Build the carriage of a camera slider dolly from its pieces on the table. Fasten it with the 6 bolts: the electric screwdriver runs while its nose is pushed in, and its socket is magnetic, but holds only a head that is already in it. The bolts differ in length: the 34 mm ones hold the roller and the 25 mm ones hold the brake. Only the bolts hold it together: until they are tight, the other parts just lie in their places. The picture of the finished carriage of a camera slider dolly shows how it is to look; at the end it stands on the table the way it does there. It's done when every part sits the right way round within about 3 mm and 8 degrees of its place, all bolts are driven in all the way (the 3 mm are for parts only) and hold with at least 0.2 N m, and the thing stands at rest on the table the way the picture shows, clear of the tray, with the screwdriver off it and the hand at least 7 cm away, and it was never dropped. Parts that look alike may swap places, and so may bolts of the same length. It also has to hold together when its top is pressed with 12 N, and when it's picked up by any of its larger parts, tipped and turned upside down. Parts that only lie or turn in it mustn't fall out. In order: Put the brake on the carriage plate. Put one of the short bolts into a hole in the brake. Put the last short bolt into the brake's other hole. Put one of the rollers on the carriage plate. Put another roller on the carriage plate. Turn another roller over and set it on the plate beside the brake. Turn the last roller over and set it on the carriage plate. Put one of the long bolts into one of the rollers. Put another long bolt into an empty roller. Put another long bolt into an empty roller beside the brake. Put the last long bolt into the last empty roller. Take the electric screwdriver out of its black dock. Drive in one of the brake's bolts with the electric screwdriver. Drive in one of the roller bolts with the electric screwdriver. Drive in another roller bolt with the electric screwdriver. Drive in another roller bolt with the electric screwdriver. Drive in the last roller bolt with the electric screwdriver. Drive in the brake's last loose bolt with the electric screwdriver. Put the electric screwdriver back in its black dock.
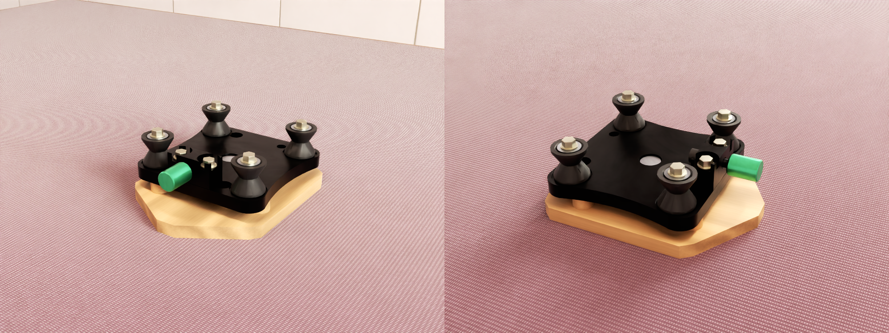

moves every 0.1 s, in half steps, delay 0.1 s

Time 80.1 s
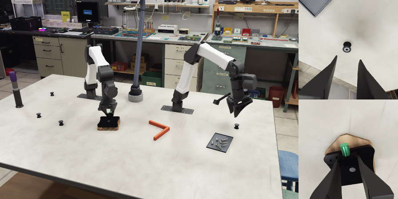C525 R446684597501600492600499492036 L614674577530595505481501598044

hold
hold
hold
hold
hold
hold
hold
hold
hold
hold
hold
hold
hold
hold
hold
hold
hold
hold
hold
hold
hold
hold
hold
hold
hold
R497498498497502501500
R497496498497500501500
R498496499498496499500
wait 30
R498500499500498500500
R496512502503498502500
R498522503505500503500
R495526504507500504500
R495528504
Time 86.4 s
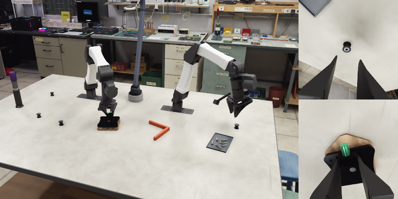C525 R446684597500600492600499491036 L614674577530595505481501598044

hold
hold
hold
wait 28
R496520502505500503516
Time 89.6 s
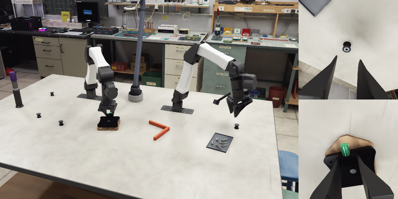C525 R446686598500600493600499491036 L614674577530595505481501598044

hold
hold
hold
R496518502
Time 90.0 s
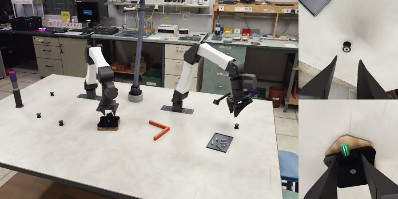C525 R446686598500600493600500491052 L614674577530595505481501598044

hold
hold
hold
hold
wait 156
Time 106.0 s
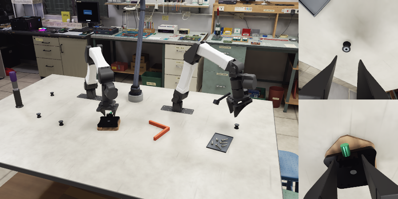C525 R446686598500600494600500491052 L614674578530595505481501598044

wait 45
R496504502502500501500 L501490498498502496490
R497482505500500500500 L491494492499518502500
R496462507498500499500 L481492484500534504500
R494448510498498499500 L476482477498552503500
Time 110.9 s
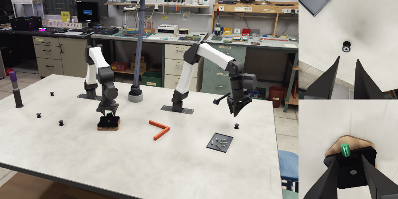C525 R446686598500600494600500491052 L613674577530595505482500598034

R490434508497494498500 L472474469496566502500
R489416498492486493500 L463470464497578505500
R482406492489476491494 L460466462495584504500
R461410496488466488500 L459464460496588502500
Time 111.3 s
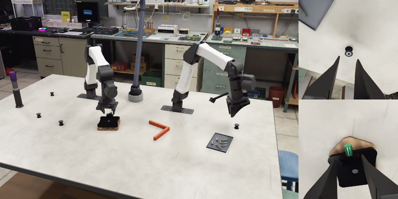C525 R445682599499600495600501493052 L609674575526596500507499600034

R432420504487460490494 L459462460495592501500
R401428511484458491500 L458462461496592500500
R376438522482454492500 L459464464494594499500
R360448536481452493500 L461466463494594499500
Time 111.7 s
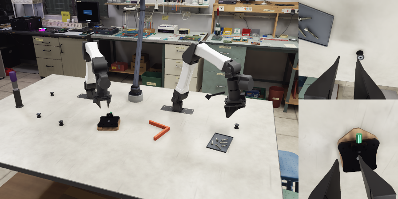C525 R436672598504599490600497507040 L604672570522597491543499590034

R358456544478452494500 L462466462492594498500
R365466553476454497500 L463466460490594497500
R378476558478460498500 L464466458490594494500
R397486557479470499500 L464466458490594494500
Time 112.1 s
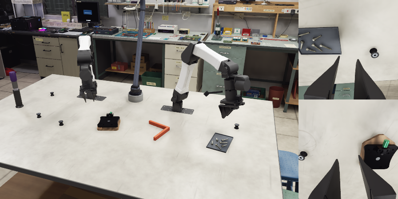C525 R415666606507598484598497522040 L599671566516597483574500567034

R419494550484478500500 L465464456488592493500
R445498537487486499500 L466460455484592491500
R468498523 L466458452483590490500
R485498510 L467460446479586488500
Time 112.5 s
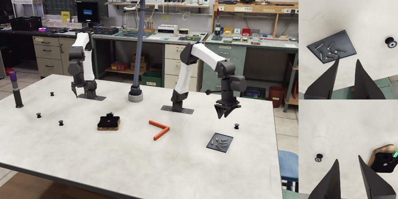C525 R402665614507597479596499528040 L594670561509597476594500535034

L469464442478580487500
L468478448479568488500
R500498500494496499500 L470494457483554490500
R500498500 L476508470488540493500
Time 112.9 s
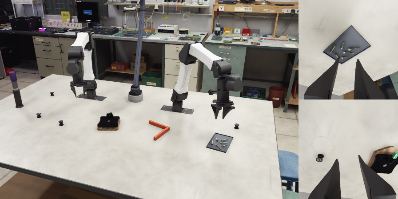C525 R401665615508597478595499531040 L589669555502595470600498502034

L480520486492528498500
L486522496
L492516498496512500500
hold
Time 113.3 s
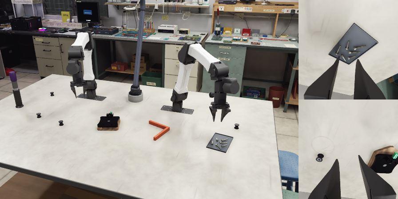C525 R401665615508597477595499531040 L586672554500595469600497491034

R500498500
hold
L494496494
hold
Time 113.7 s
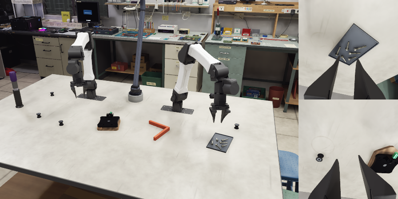C525 R401665615508597477595499531040 L587673553500595468599497490034

hold
hold
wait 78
L497500494496504500494
L502514489497502498500
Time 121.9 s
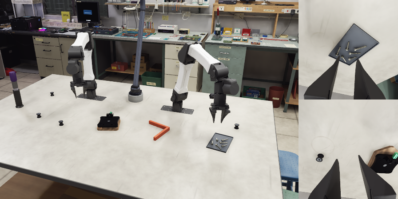C525 R401665615508597477595499531040 L587673553500595468599497489030

L505528484497500498494
L503542479494500499500
L502558478496498500494
L498574476497500501500
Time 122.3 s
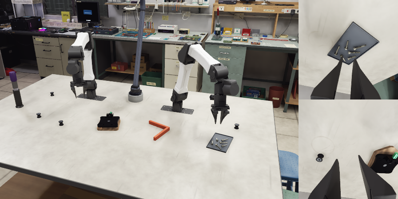C525 R401665615508597477595499531040 L587674552501594466599495490016

L496584475499500502497
L494588478
L492584482501500503500
L493576484
